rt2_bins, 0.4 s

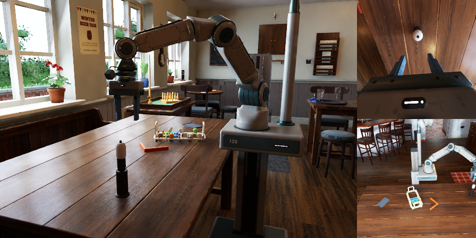R 550 -376 274, 0 0 -100, 3 -100 0, 56. Base. Camera 1347 100 444, -92 -34 -19, -34 94 0

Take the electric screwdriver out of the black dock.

0 128 128 128 128 128 128 126 156 128 128
